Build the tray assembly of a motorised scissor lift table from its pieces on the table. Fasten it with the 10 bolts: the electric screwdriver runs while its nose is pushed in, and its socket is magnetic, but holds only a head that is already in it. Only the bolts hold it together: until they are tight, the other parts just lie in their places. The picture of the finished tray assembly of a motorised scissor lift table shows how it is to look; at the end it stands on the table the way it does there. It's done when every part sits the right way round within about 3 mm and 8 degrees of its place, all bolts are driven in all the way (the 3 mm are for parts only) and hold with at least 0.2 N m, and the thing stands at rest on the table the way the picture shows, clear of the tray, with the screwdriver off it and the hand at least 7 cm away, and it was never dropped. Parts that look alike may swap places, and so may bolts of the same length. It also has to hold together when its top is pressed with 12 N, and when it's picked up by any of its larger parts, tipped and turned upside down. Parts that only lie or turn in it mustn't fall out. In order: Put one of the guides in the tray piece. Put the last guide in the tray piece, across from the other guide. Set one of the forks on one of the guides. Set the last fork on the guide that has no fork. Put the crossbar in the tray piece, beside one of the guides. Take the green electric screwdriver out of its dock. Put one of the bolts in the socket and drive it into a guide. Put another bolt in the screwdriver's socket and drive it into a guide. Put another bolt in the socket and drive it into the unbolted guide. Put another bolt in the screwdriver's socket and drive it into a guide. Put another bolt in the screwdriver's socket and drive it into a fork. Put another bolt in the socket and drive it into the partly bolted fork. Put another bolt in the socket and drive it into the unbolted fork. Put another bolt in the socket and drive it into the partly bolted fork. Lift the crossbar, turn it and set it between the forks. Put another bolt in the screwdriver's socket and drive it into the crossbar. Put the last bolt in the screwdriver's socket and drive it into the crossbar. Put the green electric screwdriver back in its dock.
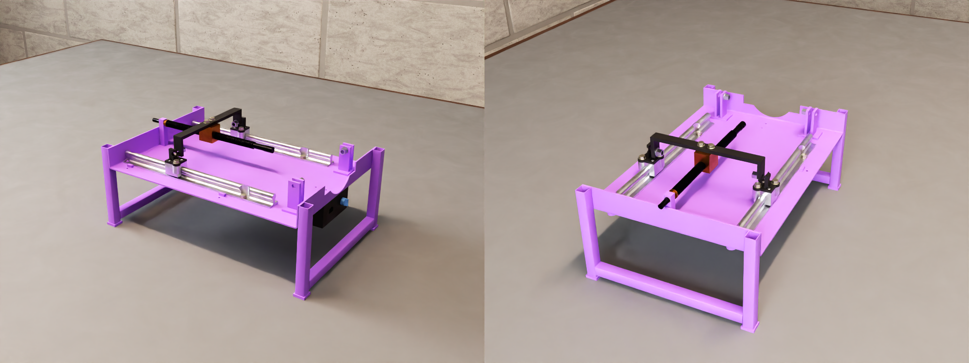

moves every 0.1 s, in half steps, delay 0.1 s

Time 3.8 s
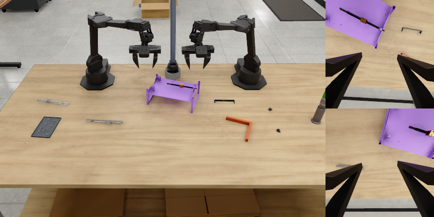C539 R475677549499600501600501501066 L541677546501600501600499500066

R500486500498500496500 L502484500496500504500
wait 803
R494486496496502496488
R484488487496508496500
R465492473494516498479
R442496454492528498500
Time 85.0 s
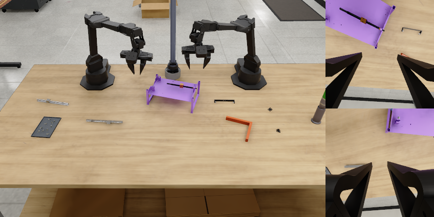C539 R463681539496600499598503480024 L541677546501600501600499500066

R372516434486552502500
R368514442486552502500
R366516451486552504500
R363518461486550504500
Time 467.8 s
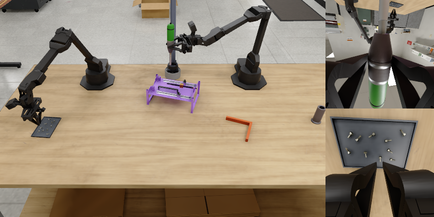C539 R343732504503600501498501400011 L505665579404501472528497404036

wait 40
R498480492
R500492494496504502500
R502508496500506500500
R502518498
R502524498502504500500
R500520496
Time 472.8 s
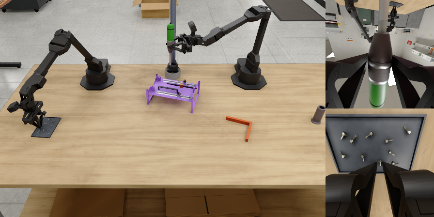C539 R343738505504600502494502400011 L505665579404501472528497404036

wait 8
R500500498
R500496498498500500490
R500494498
hold
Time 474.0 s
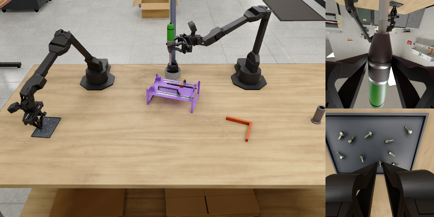C539 R343738504504600501494502400006 L505665579404501472528497404036

hold
hold
hold
hold
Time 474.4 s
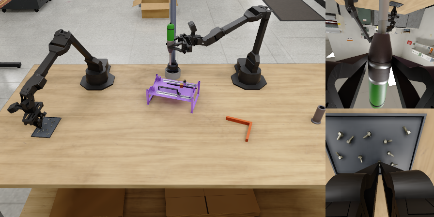C539 R343738504504600501494501400001 L505665579404501472528497404036

hold
hold
hold
hold
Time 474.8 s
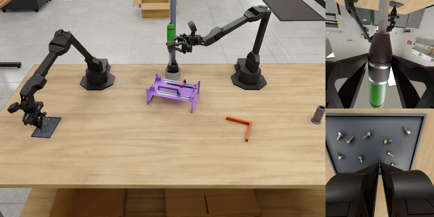C539 R343738504504600501494501400001 L505665579404501472528497404036

hold
hold
hold
hold
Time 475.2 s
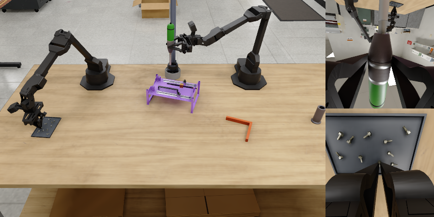C539 R343738504504600501494501400002 L505665579404501472528497404036

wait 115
R498488500
R496466494496500502500
R498440490494500504500
R504414492494494506500
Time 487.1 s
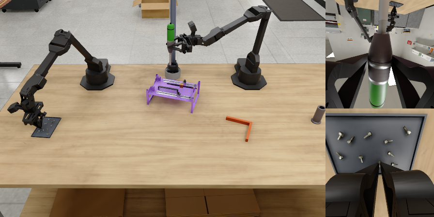C539 R344738505504600502494502400002 L505665578404501472528497404036

R514392494494486508500
R538388505496472512500
R565398520503456516500
R587408537507442522500
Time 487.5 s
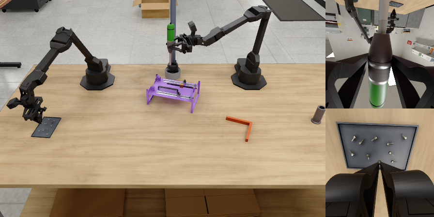C539 R346728506501600504503504400002 L505665578404501472528497404036

R602416551511430526500
R604418562511420528500
R601418573513416530500
R593422579513414532500
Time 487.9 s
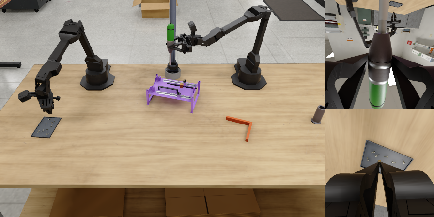C539 R363718514487599510540514410002 L505665578404501472528497404036

R585428579513412534500
R575436573513410534500
R564442564513410534500
R558448554511410536500
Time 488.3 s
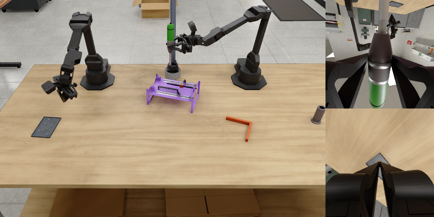C539 R377709526466594507575532442002 L505665578404501472528497404036

R553452542511410536500
R553456530511410536500
R555458520509410536500
R556460512509412538500
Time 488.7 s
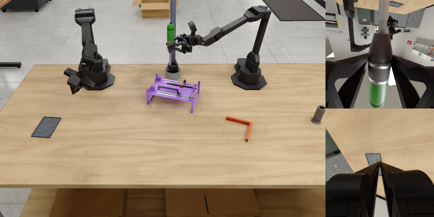C539 R386704533449586493586550489002 L505665578404501472528497404036

R560460506507410538500
R564460502507410540500
R568458500505410540500
R572458500503412542500
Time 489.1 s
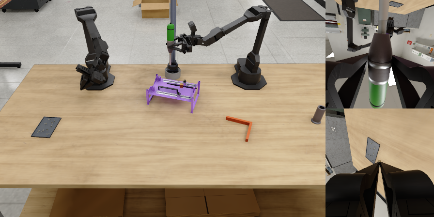C539 R396699534441575471567566533002 L505665578404501472528497404036

R574458501503412542500
R578458503502414544500
R580456507500414546500
R586456511496414546500
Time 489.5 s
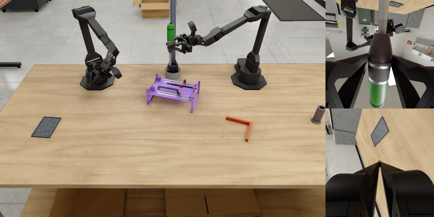C539 R408694535445563445526575561002 L505665578404501472528497404036

R589456515494414548500
R595458521492416548500
R599460525490418550500
R609466528486418553500
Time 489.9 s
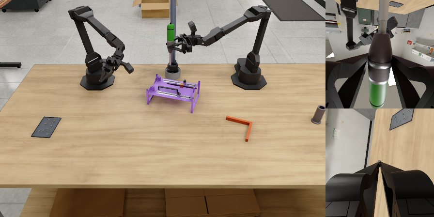C539 R421690537458551425481576562002 L505665578404501472528497404036

R619474534484418555500
R628478542480420553500
R634484547478422553500
R638490555474426549500
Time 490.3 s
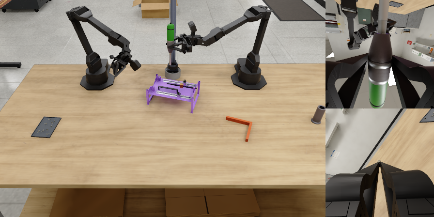C539 R441686543487534407431564533002 L505665578404501472528497404036

R636496561474430545500
R636498569473434539500
R635502575473436535500
R631508584473440533500
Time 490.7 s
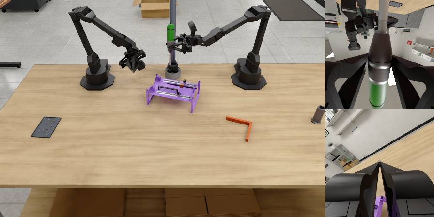C539 R463686553517522404411545495002 L505665578404501472528497404036

R625512590473442529500
R617516598475442527500
R612518604475444525500
R600520607475446523500
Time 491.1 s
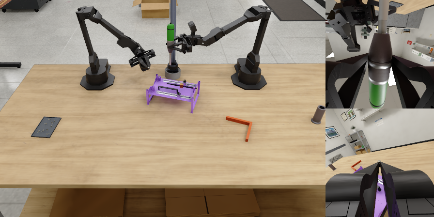C539 R481690567544515411412526461002 L505665578404501472528497404036

R592522601477450521500
R583518585481456517500
R576512559484466513500
R573502524488476506500
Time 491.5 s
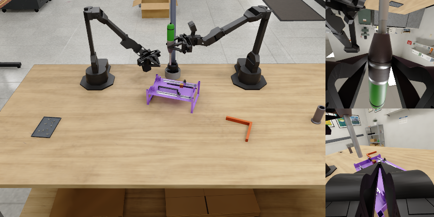C539 R495695582564512424423509437002 L505665578404501472528497404036

R568494492
R557488470
R545486464
R529486477
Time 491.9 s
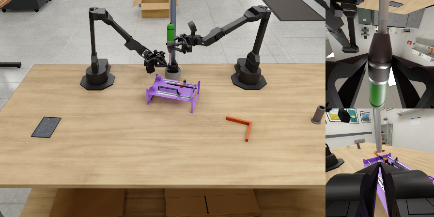C539 R504696582569511429428504431002 L505665578404501472528497404036

hold
R510484498
R506484502
hold
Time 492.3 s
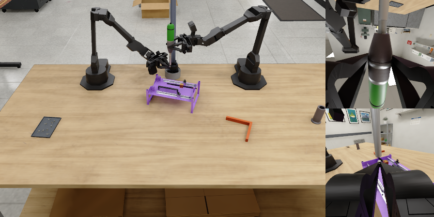C539 R506696580569512429428504431002 L505665578404501472528497404036

hold
hold
hold
hold
hold
hold
hold
hold
hold
hold
hold
hold
R504482500
hold
hold
hold
R504482500
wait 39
R504482500498500494500
hold
hold
hold
hold
hold
hold
hold
hold
hold
hold
hold
hold
hold
hold
hold
hold
hold
hold
hold
hold
hold
hold
hold
hold
hold
hold
hold
hold
hold
hold
hold
hold
hold
hold
hold
hold
hold
hold
L500470500498500508500
L498482498500500504500
L496488498
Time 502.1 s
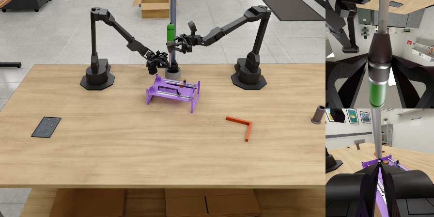C539 R506696580569511429428504431002 L505665578404501472528497404036

L494492498500500502500
L496488498
hold
L498474498498500506500
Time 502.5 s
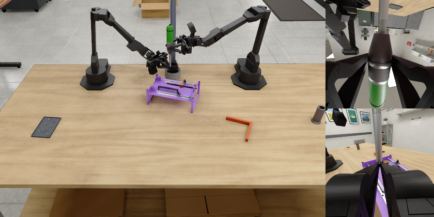C539 R506696580569511429428504431002 L505667578404503472528497404036

L500468500498500508500
L502464500
L502464500498500510500
hold
hold
hold
L502464500
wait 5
L500470498496500508500
L498478498496500506500
R504476502498500494500 L496492498498500502500
R506462502496500490500 L496512498498500496500
R508456502496498486500 L496520498500502494500
R508452502 L496520498
